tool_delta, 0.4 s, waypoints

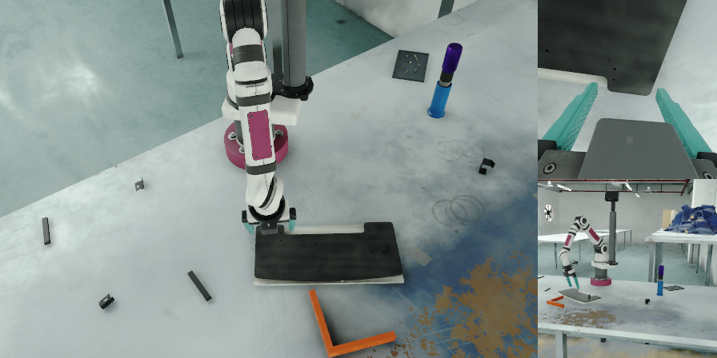R -44 819 562, 0 94 34, -100 1 -4, 78. Camera 857, -5 76 65, 100 6 0

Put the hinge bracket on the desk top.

R526450470501503468494
